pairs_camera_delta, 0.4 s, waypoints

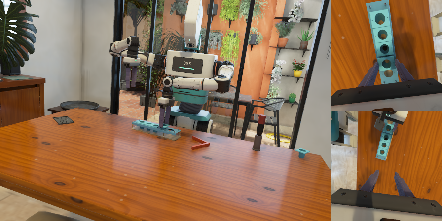R -214 -153 1491, -9 97 23, -34 18 -92, 58. L -11 81 1487, -11 96 25, 46 -17 87, 60. Base. Camera 500, 10 -97 -23

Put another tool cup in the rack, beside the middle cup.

R: position x=+0 y=+0 z=+0 rotation rx=-0.6 ry=+0.1 rz=-0.7 | L: position x=-1 y=+10 z=+3 rotation rx=+0.0 ry=+0.0 rz=+0.1 grip=-6 | base forward=+0 left=+0 turn_left=+0.0
